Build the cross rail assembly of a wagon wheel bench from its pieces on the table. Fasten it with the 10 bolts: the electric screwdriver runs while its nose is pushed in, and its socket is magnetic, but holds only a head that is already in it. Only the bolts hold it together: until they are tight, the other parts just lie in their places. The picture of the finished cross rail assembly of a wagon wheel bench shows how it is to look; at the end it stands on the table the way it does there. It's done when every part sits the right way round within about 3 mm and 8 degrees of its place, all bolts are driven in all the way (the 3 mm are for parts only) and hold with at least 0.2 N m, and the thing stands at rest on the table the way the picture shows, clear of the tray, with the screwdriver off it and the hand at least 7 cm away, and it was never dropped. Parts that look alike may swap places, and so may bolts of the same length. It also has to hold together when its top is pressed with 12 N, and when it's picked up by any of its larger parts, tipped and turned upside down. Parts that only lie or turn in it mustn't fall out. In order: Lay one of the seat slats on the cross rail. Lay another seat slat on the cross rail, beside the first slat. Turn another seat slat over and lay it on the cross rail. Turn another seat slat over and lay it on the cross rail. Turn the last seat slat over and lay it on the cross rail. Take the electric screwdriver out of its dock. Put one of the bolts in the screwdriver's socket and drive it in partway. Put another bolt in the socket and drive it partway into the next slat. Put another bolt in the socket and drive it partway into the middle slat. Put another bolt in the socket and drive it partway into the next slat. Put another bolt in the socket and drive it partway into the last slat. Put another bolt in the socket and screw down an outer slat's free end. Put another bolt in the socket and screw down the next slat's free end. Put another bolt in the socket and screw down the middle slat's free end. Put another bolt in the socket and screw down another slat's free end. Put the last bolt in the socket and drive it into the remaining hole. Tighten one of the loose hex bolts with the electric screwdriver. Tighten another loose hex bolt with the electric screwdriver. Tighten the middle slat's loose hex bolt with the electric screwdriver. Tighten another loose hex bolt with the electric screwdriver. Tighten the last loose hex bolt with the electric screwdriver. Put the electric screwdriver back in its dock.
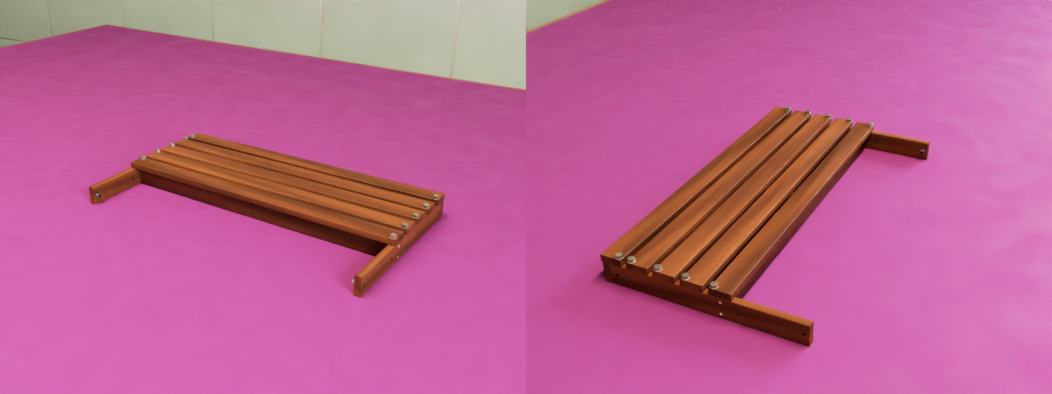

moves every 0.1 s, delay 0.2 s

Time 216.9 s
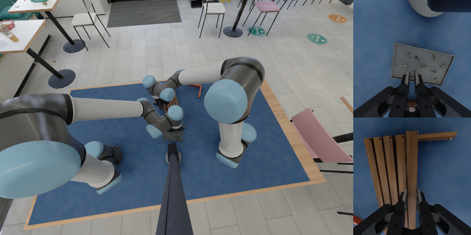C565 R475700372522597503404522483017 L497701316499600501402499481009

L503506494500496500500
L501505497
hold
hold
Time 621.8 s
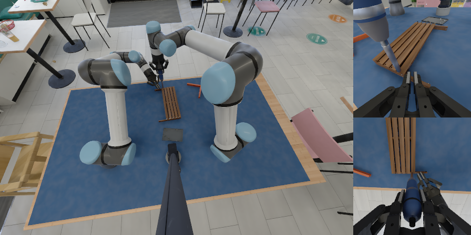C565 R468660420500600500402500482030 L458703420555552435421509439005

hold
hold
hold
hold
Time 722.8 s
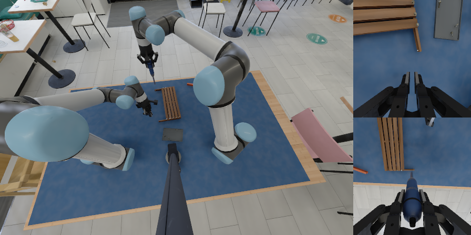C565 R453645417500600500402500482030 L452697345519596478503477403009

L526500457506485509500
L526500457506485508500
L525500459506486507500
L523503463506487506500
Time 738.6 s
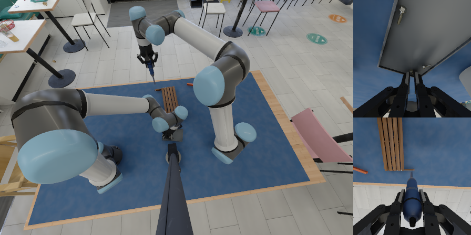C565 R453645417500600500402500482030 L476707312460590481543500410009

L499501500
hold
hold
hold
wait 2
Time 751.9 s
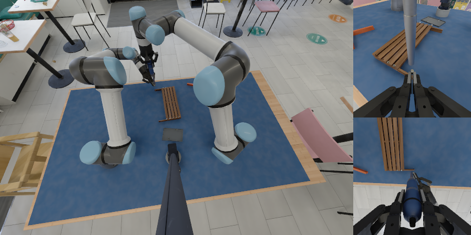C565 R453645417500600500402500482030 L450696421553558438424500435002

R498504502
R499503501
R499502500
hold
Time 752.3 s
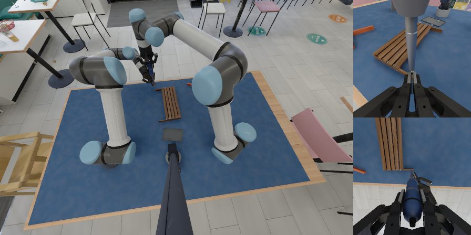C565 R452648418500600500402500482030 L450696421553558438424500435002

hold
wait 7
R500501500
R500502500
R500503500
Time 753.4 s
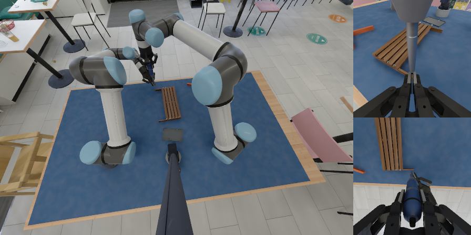C565 R452648418500600500402500482030 L450696421553558438424500435002

R501503500
R501504499 L500499500
R500504499
R500505500
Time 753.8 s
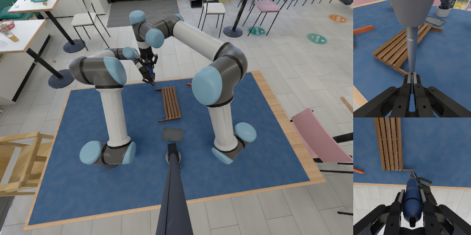C565 R452649418500600500402500482030 L450697421553558438424500435002

R500505500
R500505500
R500505500
R500505500
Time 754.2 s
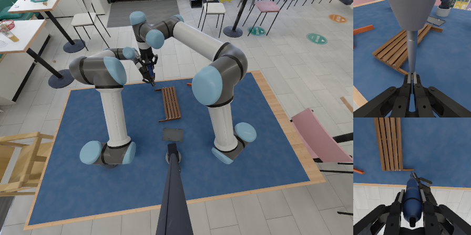C565 R452650418500600500402500482030 L450697421553558438424500435002

hold
R500500500
R500498500
R500499500
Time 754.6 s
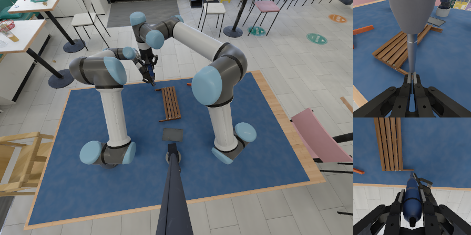C565 R452650418500600500402500482030 L450697421553558438424500435002

R500500500
hold
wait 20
L500500500499500500514
L500500500499500500504
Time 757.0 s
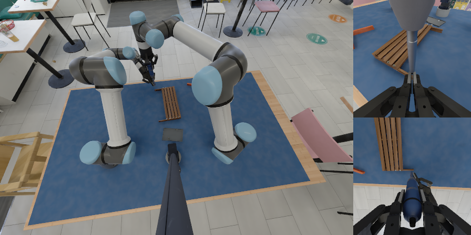C565 R452649418500600500402500482030 L450696421553558438424500435001

hold
hold
hold
R502498498 L499502501
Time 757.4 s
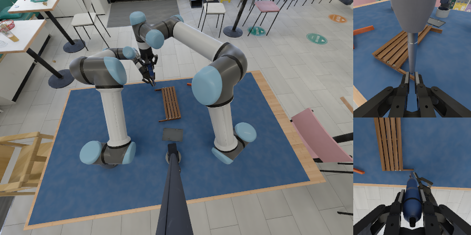C565 R452650418500600500402500482030 L450696421553557438424500435010

R506497494 L498505504
R512497495 L502507503501501498500
R520499499 L509508498501503496503
R530502505 L516507495501503494500
R538503509 L520506495501503494500
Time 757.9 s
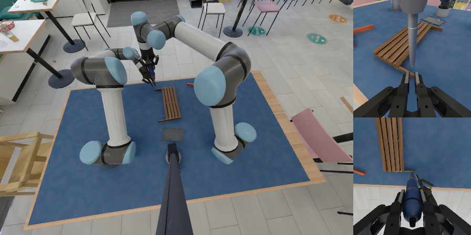C565 R456649416500600500402500482030 L450698422554557437423502436010

R541503510 L517506496501503495495
R538503509 L510507498500502497500
R529503507 L503507500
R522505505 L501507500
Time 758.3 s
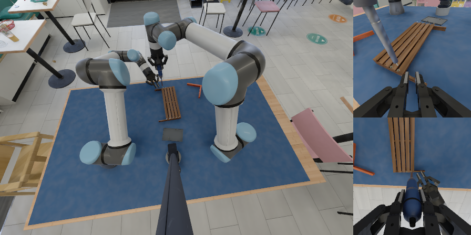C565 R471651420499600500402499482030 L457701420555553435421509440005

R512506502
R505507501 L500504500
R502505501
R500502501
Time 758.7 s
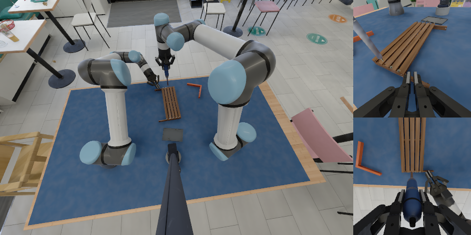C565 R480654422500600500402500482030 L458703420555552435421508440005

hold
hold
hold
hold
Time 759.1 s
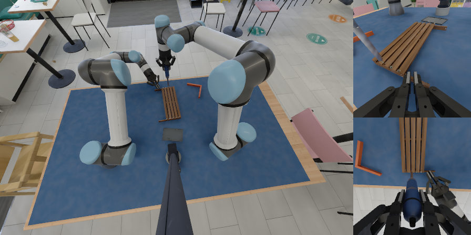C565 R480655422500600500402500482030 L458703420555552435421508440005

hold
hold
hold
hold
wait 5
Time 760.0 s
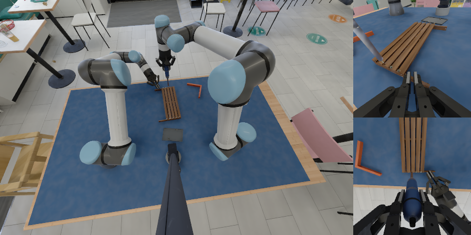C565 R480655422500600500402500482030 L458703420555552435421508440005

hold
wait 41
R500501500
R499502500
R499503500
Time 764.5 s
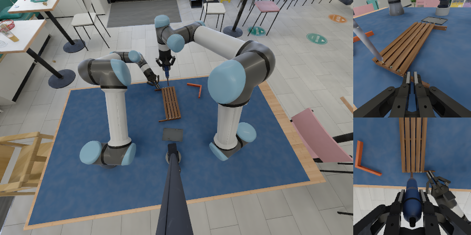C565 R480655422500600500402500482030 L458703420555552435421508440005

hold
R500501500
hold
hold
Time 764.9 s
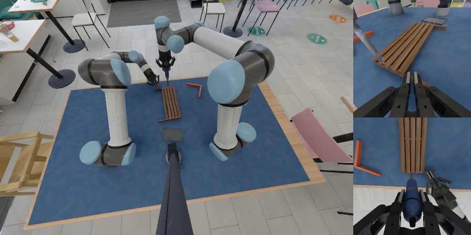C565 R480656422500600500402500482030 L458703420555552435421508440005

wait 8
R500500500
R500501500
R501501500
R501501500
R500501500
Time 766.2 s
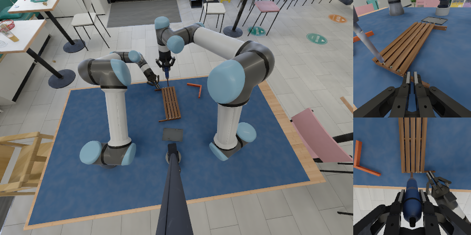C565 R480657422500600500402500482030 L458703420555552435421508440005

hold
hold
hold
hold
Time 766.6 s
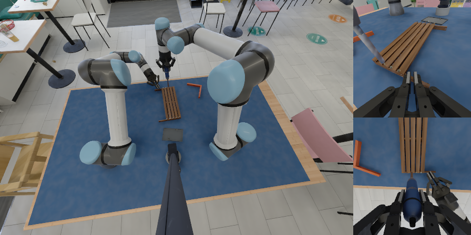C565 R480657422500600500402500482030 L458703420555552435421508440005

hold
hold
hold
hold
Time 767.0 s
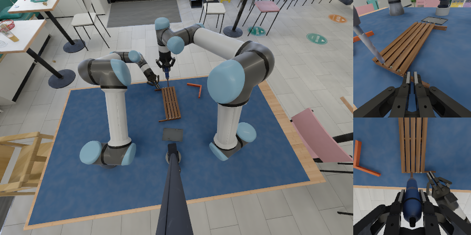C565 R480657422500600500402500482030 L458703420555552435421508440005

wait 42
R500500500
R500501500 L500505500
R500502500
R500502500 L500506500
R500502500
hold
R500501500
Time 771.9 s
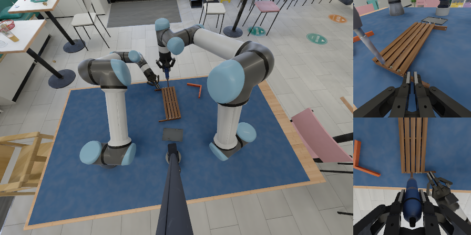C565 R480658422500600500402500482030 L458703420555552435421508440005

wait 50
R501501500
R502501500
R503500501
hold
R501500500
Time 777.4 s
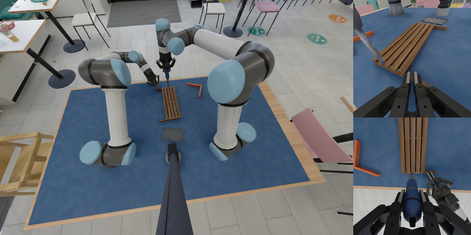C565 R480659422500600500402500482030 L458703420555552435421508440005

hold
R500500500
R499500500
hold
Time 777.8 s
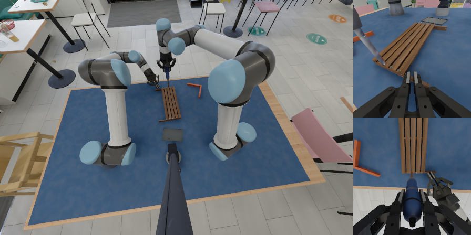C565 R480659422499600500402499482030 L458703420555552435421508440005

R499500500
R499500500
hold
hold
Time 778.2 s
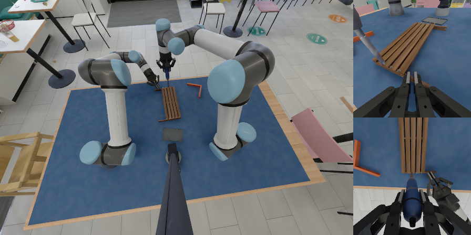C565 R480659422500600500402500482030 L458703420555552435421508440005

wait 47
R500502500
R500503500
R500504500
R500505500
hold
R500504500
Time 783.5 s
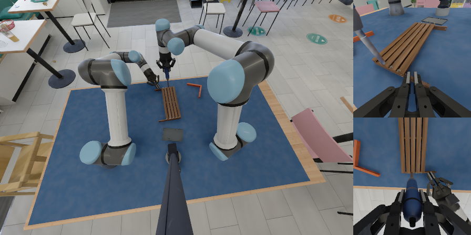C565 R480659422500600500402500482030 L458703420555552435421508440005

hold
hold
hold
hold
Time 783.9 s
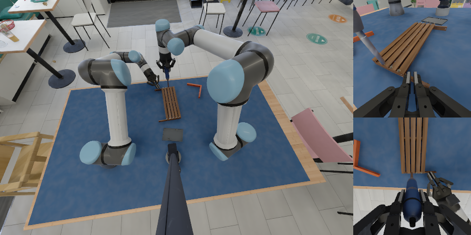C565 R480659422500600500402500482030 L458703420555552435421508440005

hold
hold
hold
hold
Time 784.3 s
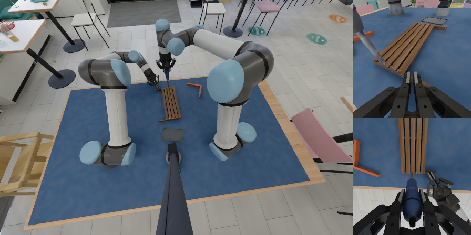C565 R480659422500600500402500482030 L458703420555552435421508440005

hold
hold
hold
hold
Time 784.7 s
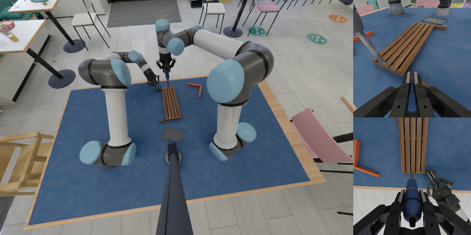C565 R480659422500600500402500482030 L458703420555552435421508440005

hold
hold
hold
hold
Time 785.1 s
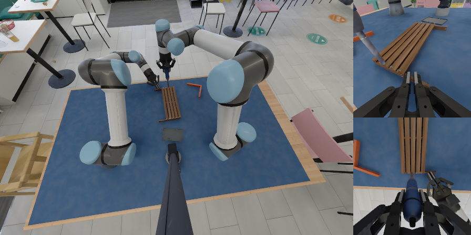C565 R480659422500600500402500482030 L458703420555552435421508440005

hold
R500503500
R500504500
R500505500
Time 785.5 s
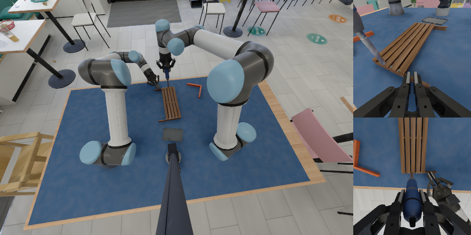C565 R480659422500600500402500482030 L458703420555552435421508440005

hold
hold
R500504500
hold
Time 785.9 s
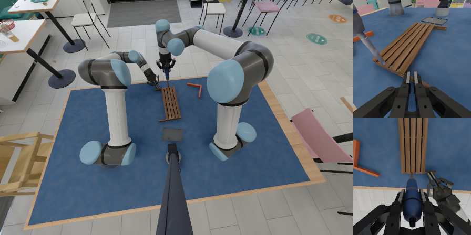C565 R480660422500600500402500482030 L458703420555552435421508440005

hold
R500504500
hold
hold
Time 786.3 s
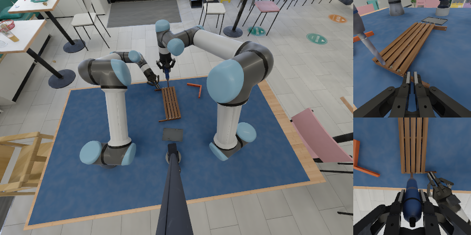C565 R480660422500600500402500482030 L458703420555552435421508440005

hold
hold
hold
hold
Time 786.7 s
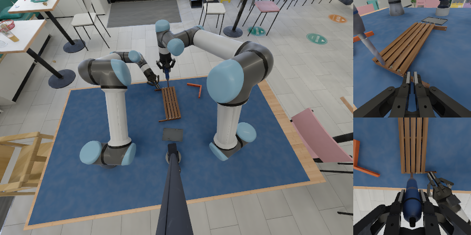C565 R480660422500600500402500482030 L458703420555552435421508440005

R500504500
hold
hold
hold
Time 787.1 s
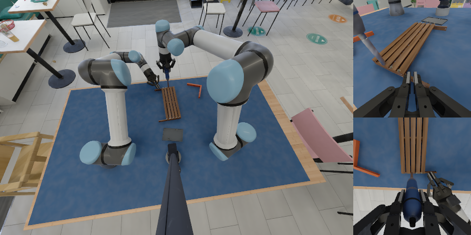C565 R480660422500600500402500482030 L458703420555552435421508440005

hold
hold
R500504500
hold
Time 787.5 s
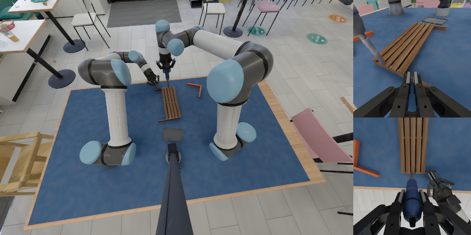C565 R480660422500600500402500482030 L458703420555552435421508440005

hold
hold
hold
R500504500
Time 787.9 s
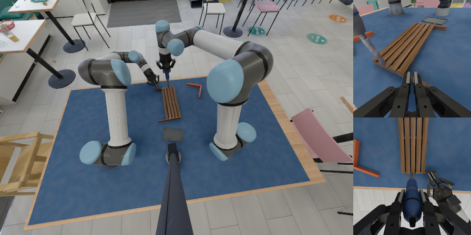C565 R480660422500600500402500482030 L458703420555552435421508440005

hold
hold
hold
hold
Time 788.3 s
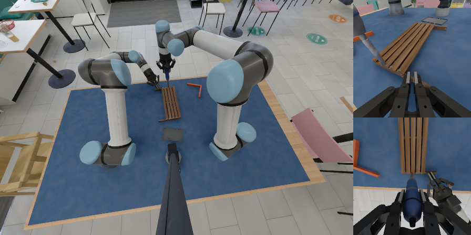C565 R480660422500600500402500482030 L458703420555552435421508440005

hold
hold
hold
hold
